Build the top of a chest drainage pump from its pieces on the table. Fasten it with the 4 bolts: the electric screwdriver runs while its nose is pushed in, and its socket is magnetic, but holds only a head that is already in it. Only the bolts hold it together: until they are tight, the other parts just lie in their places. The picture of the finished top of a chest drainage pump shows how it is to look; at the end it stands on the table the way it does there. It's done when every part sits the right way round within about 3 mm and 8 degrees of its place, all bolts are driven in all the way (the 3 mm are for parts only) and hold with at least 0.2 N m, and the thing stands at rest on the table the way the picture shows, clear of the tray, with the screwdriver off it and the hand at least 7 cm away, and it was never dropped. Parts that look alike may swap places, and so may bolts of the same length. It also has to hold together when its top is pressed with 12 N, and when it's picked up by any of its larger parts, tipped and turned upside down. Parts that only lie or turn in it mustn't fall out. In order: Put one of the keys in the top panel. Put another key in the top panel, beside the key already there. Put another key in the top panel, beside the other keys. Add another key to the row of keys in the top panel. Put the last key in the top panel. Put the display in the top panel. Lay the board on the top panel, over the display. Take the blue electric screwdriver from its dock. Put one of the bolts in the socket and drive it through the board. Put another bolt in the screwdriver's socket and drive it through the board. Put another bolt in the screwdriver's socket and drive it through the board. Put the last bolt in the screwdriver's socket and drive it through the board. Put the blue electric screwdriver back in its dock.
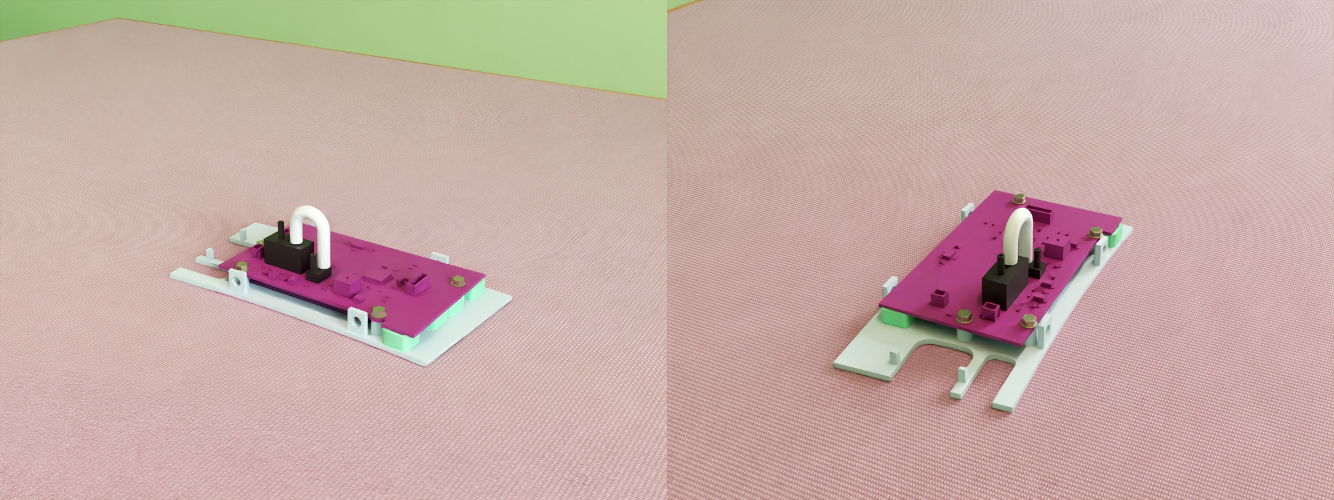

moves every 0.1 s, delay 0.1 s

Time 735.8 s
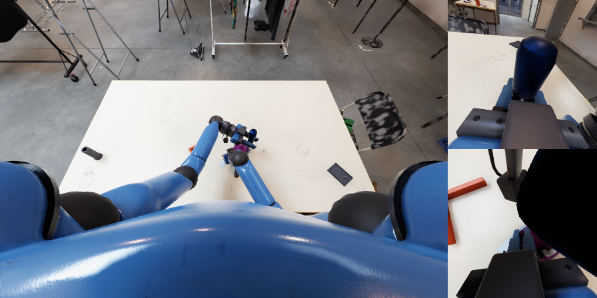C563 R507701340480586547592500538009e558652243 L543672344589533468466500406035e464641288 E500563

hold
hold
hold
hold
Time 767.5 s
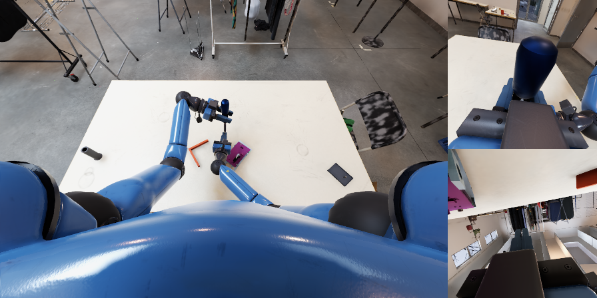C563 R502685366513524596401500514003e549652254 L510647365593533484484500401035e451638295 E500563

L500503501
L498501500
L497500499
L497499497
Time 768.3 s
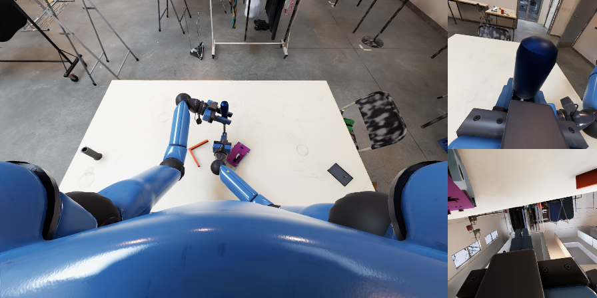C563 R503685366513525596401500514003e549652254 L510648365593533484484500401035e451638294 E500563

L502499501
R500499500 L500500502
L499500502
L498499501
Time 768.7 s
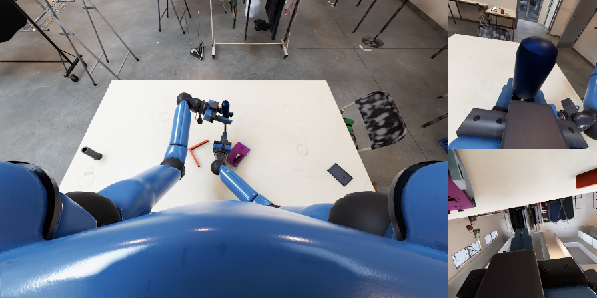C563 R503685366513525596401500514003e549652254 L511649365593533484484499401035e451638295 E500563

L498499499
L498499498
L499499497
L500499497
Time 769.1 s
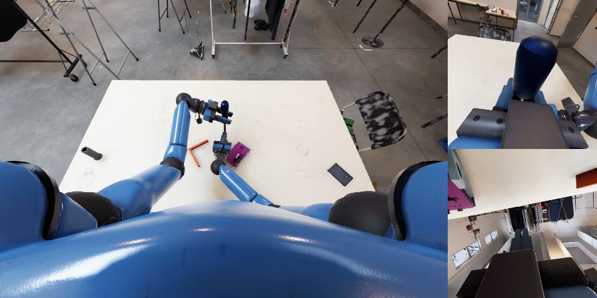C563 R502684366513524596401500513003e549652254 L510648365593532485484500401035e451638294 E500563

L501499498
L502500500
hold
L501499502
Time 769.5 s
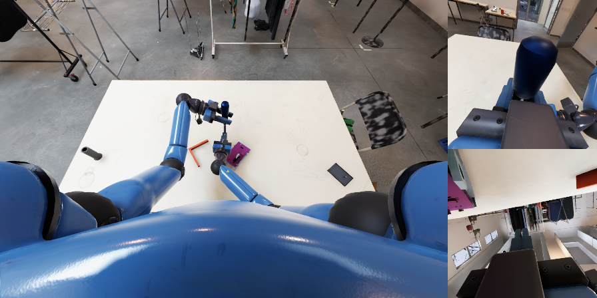C563 R503685366513525596401500514003e549652254 L510649365593533484484499401035e451638295 E500563

L499499501
hold
hold
hold
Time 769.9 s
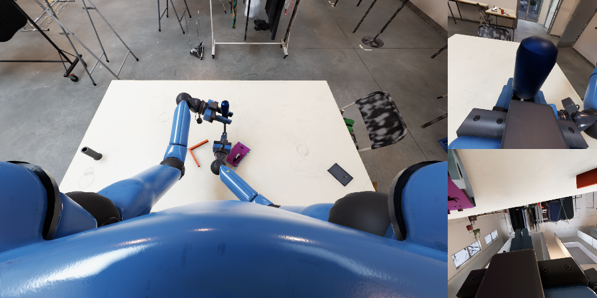C563 R502684366513524596401500514003e549652254 L510649365593533484484500401035e451638295 E500563

L500499499
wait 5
L500500499
L499501498
R500499500502500500500 L499502498
R500499501503500499500 L500503499
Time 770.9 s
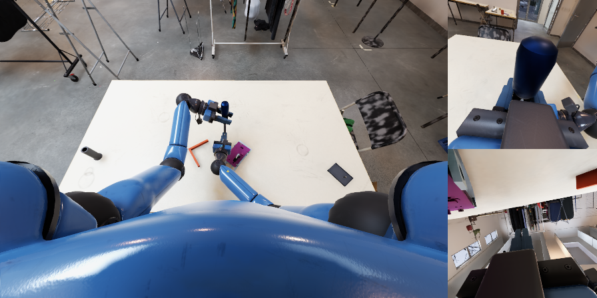C563 R503685366513524596401500513003e549652254 L510649365593532485484500401035e451638294 E500563

R500498501506500499500 L500503499
R500497502509500499500 L500502498
R500497502510500499500 L500503498
R500498501510500499500
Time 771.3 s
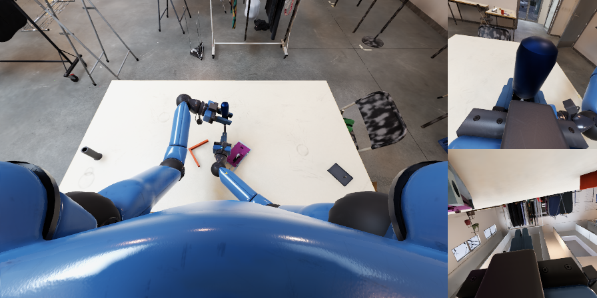C563 R503685367513513598401500513002e548652255 L510650365593533485484501401035e451638294 E500563

R500498501510500499500 L500502499
R500497501509500499500
R499497501507500499500
L500501499
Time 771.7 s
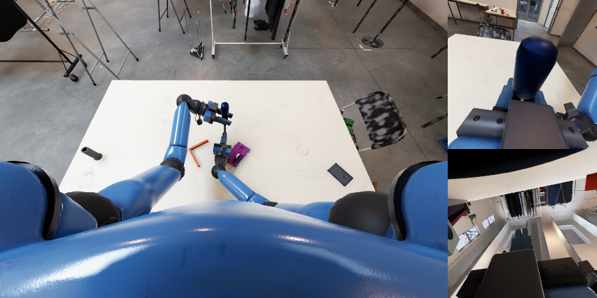C563 R502685367513501599401500513002e545651257 L510650365593533485484500401035e451638294 E500563

L500502499
R500498500
hold
hold
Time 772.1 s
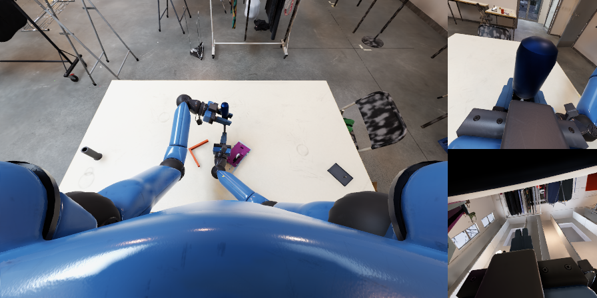C563 R502685367513500599401500513002e545651257 L510651365593533485484500401035e451638294 E500563

hold
L501499499
L501498499
L501498499
hold
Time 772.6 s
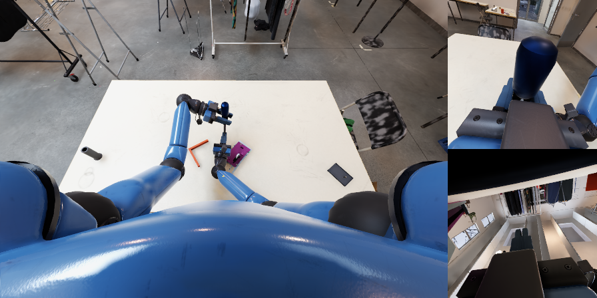C563 R502685367513500599401500513002e545651257 L510650365593533485484500401035e451638294 E500563

hold
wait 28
R500499500500500500514
hold
hold
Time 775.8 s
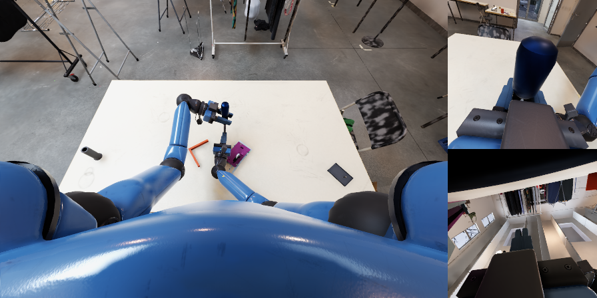C563 R502685367514500599401500514002e545651257 L510650365593533485484500401035e451638294 E500563

hold
L500499499
hold
R500501497
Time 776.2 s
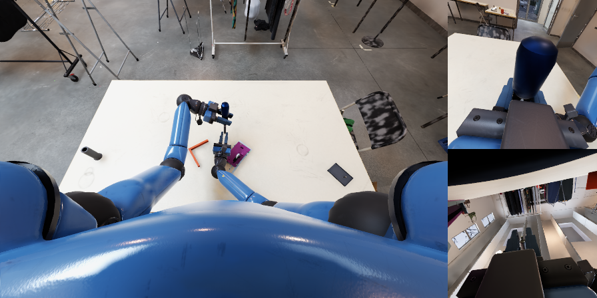C563 R502684367513500599401500513016e545651257 L510650365593533484484499401035e451638294 E500563

R500501493
R499500488500501501500
R499500483500501503500
R501501481499503509495
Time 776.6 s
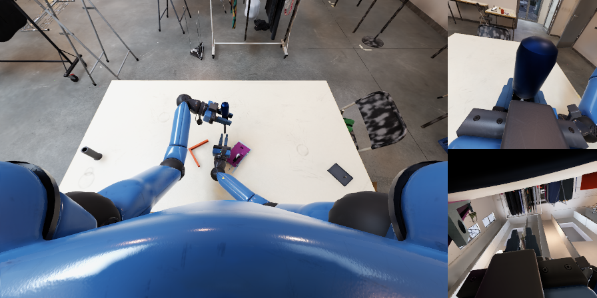C563 R502685362514500599401498514016e547652254 L510650365593533484484499401035e451638294 E500563

R504502483498506517500
R506503487497508523500
R508504489497510527500
R509505490497511529500 L501498499
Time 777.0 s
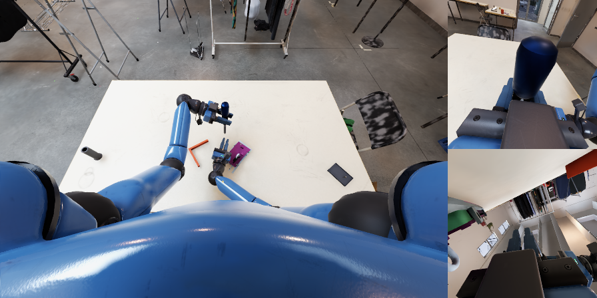C563 R505686356524511596409467526011e549652252 L510650365593533484484500401035e451638294 E500563

R509505490496511529500 L502496498
R509505490496512529500 L508497495
R509505489496512529503 L517500489
R508506489496512528500 L527505483
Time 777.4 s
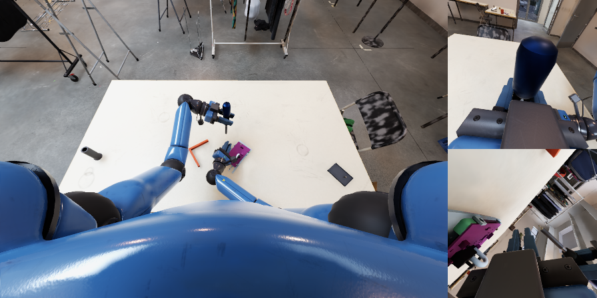C563 R509689351532530590439434543011e551652250 L514650363593533484484500401035e452639292 E500563

R508506488496513528500 L535511478
R508505488496513529497 L540515476
R507505488495513528500 L542516474
R506506489495513527500 L540517475
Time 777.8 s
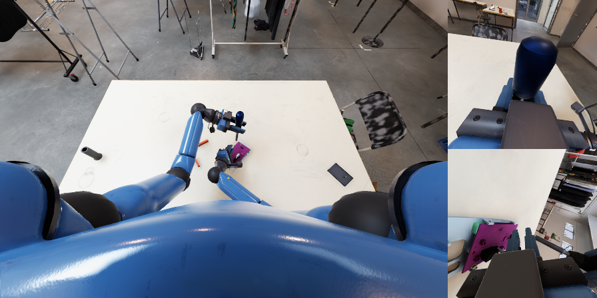C563 R512692346530553579488419558014e554652248 L534657351593533484483500401035e457643284 E500563

R506506490495512526500 L534518478
R505508491495510521500 L525518484
R503511493497507514500 L515516490
R502511496498504508500 L506513496
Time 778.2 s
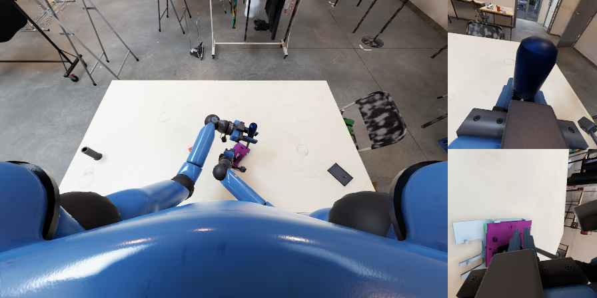C563 R514696342525564573517423562008e557652245 L543664345593533484483500401035e460645279 E500563

R500509499499502503500 L501509499
R499505500 L500504500
hold
hold
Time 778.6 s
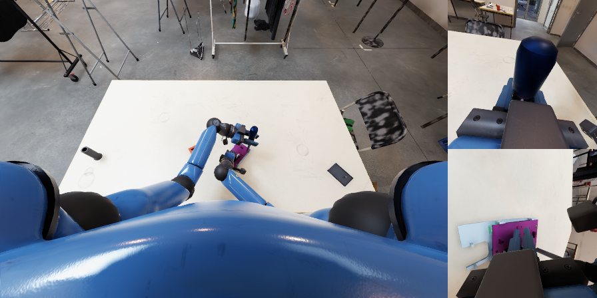C563 R514698342524566572521425562008e557653245 L544667345593533484484500401035e461645279 E500563

hold
hold
hold
hold
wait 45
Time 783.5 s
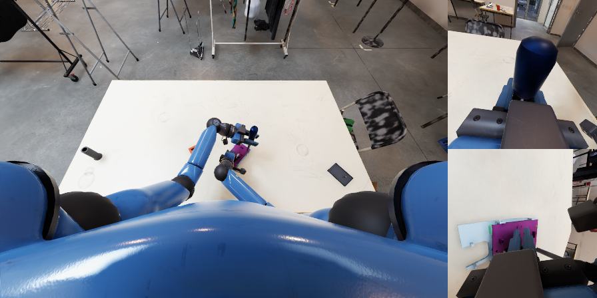C563 R514698342524566572520425562008e557652245 L544667345593533484484500401035e461645279 E500563

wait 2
R500502500 L499501499
R500505500 L499502499
R500505500 L499502499
R500504500 L500502500
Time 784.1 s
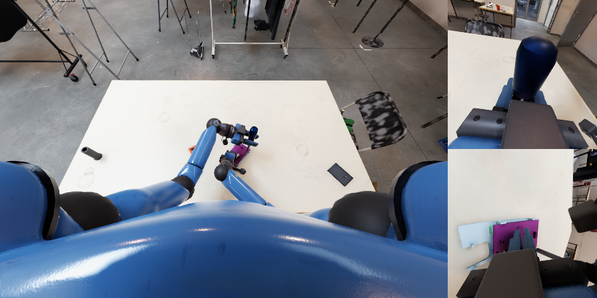C563 R514700342524566572520424562008e557652245 L544668345593533484484500401035e461645279 E500563

R500504500 L500502500
R501504501 L500501501
R501504501 L500501502
R501504501499500501500 L499501503
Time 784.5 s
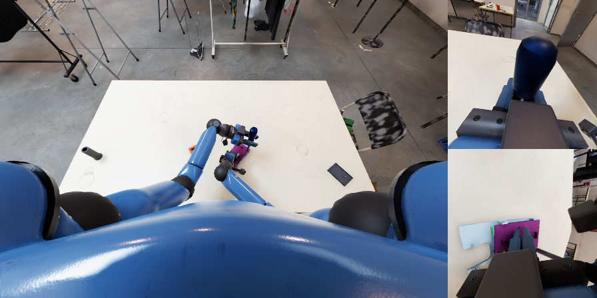C563 R514700343524565572520424562008e557653246 L544669345593533484484500401035e461645280 E500563

L498500501
L498499499
L499500498
L500500498
